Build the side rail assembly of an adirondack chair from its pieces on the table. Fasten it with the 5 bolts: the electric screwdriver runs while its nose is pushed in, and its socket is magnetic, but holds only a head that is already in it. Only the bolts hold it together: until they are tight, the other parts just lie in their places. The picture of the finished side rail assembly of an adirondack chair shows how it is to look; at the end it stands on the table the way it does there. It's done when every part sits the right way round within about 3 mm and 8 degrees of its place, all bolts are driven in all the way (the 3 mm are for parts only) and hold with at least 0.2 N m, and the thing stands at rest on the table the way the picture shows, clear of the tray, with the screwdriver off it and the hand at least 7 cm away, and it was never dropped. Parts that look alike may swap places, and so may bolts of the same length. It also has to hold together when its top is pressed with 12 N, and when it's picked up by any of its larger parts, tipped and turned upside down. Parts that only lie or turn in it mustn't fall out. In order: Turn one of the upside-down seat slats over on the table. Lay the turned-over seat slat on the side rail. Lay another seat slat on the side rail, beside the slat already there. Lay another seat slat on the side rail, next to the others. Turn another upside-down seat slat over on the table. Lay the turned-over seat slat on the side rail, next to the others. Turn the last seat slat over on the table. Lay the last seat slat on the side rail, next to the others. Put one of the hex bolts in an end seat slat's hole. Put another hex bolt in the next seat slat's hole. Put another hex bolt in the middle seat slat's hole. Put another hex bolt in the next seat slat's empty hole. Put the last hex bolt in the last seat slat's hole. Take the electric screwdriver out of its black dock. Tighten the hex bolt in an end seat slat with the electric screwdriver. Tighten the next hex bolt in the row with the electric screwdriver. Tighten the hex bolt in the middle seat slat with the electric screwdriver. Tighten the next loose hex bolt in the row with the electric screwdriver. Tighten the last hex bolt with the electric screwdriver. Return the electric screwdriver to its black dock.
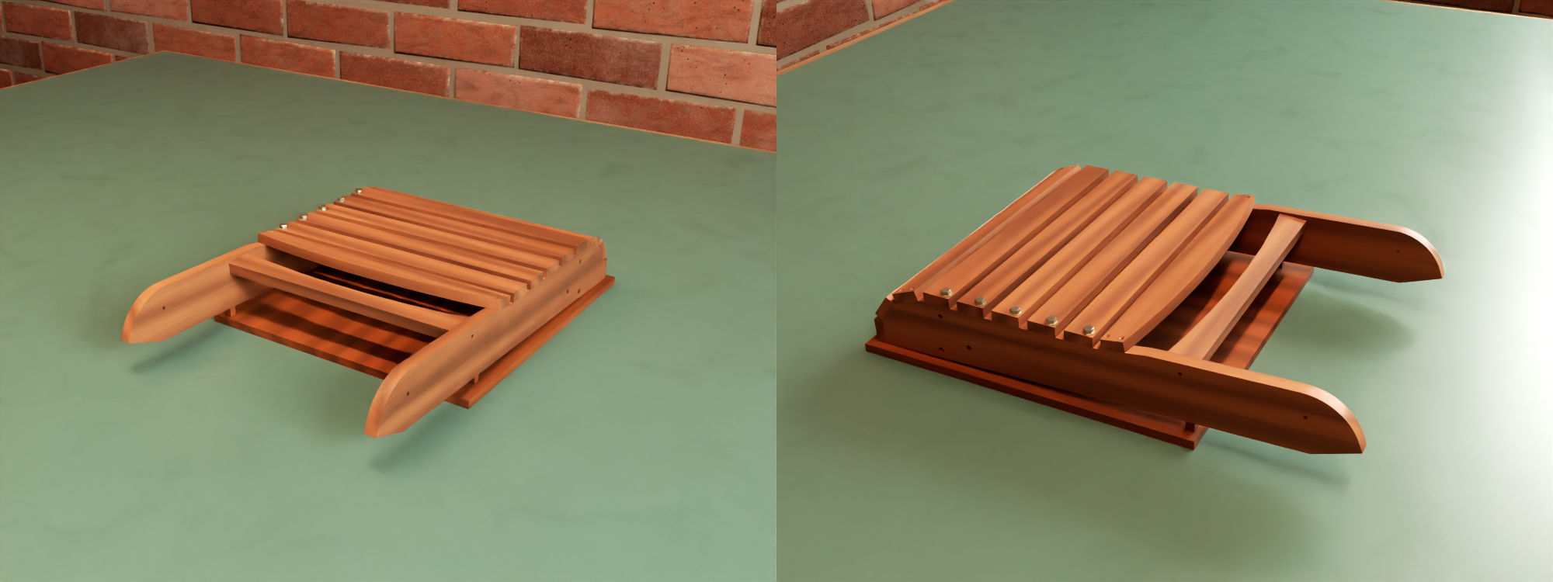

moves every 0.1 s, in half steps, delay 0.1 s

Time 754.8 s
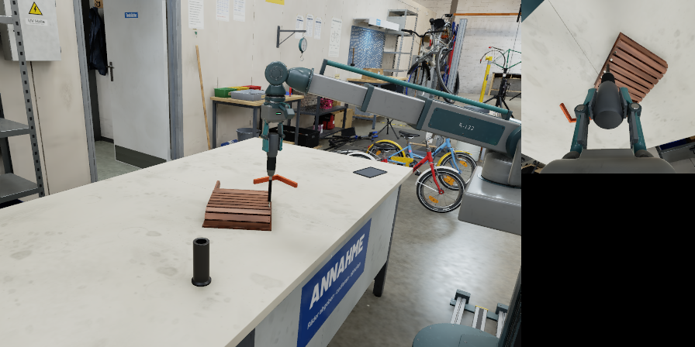C518 R512570545500600499412500452036e537518543

R498500474517500500500
R498502464522500501500
R498504457526500501500
R499506453529500501500
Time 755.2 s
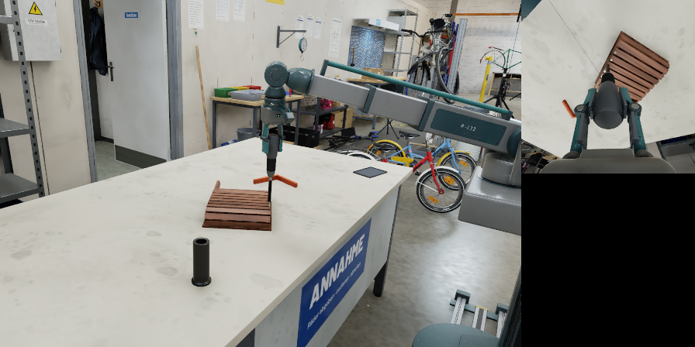C518 R512570540501599510412506453036e537519533

R500508451532500500500
R500510451532500500500
R500512451529500501500
R499512456527500500500
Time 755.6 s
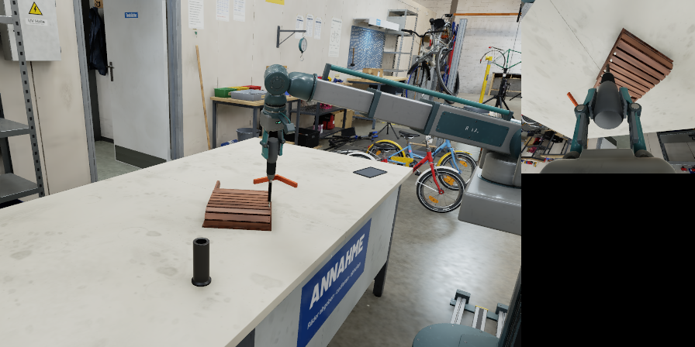C518 R512571533501597526412513455036e537521521

R500512461524500500500
R500510468520500499500
R501508478514500500500
R501502488
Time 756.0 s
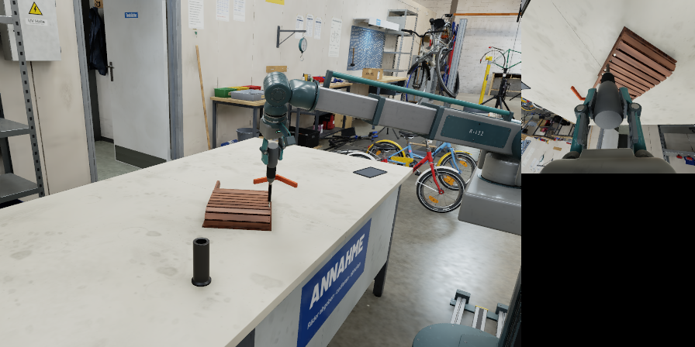C518 R512573526501592540412520457036e536526507

R501498496
R500492497
R501490498
R501490498
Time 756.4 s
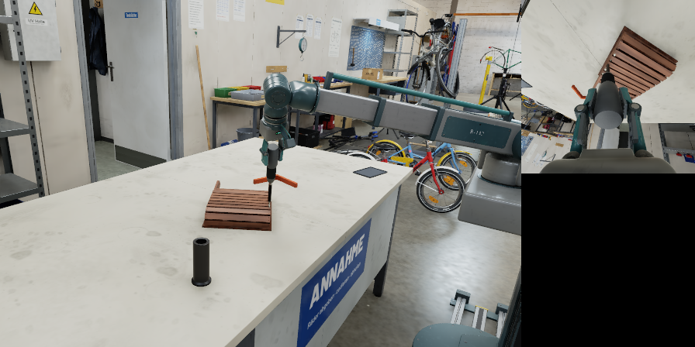C518 R512573526501591541412520457036e536526506

hold
hold
hold
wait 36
R500490500498494496500
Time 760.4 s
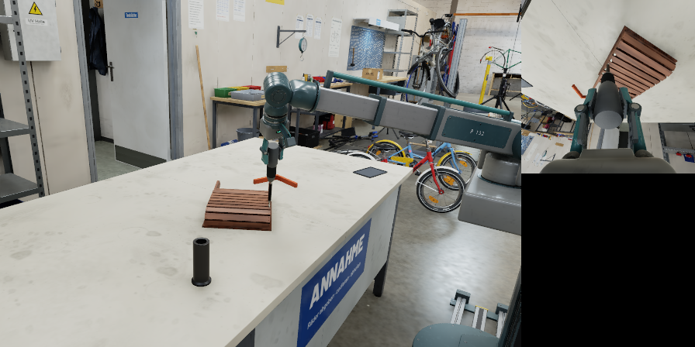C518 R512573525501591541412520457036e536525506

R499482502495486494500
R499476502490476490500
R500478503488470489500
R500484503486468488500
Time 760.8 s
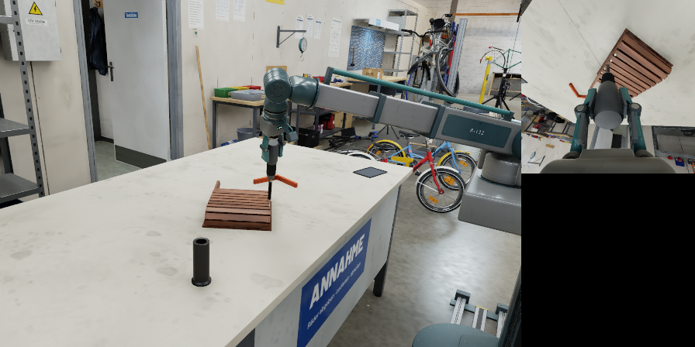C518 R512570526501593537417521449036e536523507

R500488503486466488500
R498492503486466488500
R498496503488470489500
R499500502491476491500
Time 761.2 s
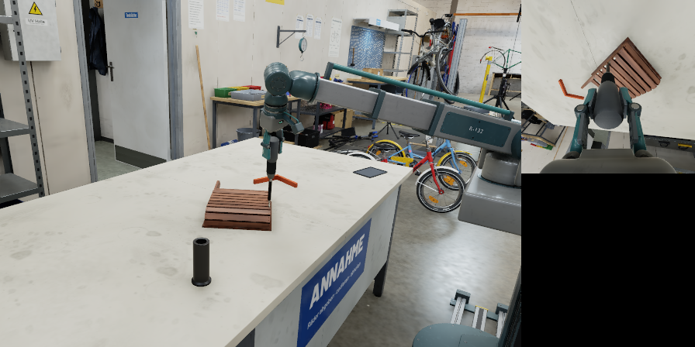C518 R512568526501596529431522431036e536520512

R500504500
R500504500
R500504500
R500504500
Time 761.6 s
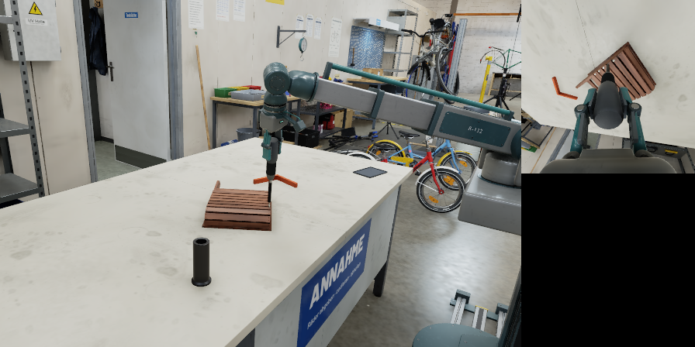C518 R512569526501596527436522426036e536520513

R502502501
R503498507497500500500
R501496513494500501500
R501494523487500501500
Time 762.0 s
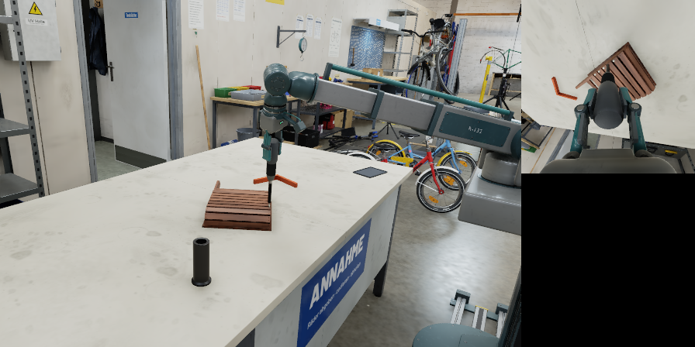C518 R512570527501597525436520426036e536520515

R500492532483500500500
R501492540477500501500
R501494544476500500500
R501496544476500500500
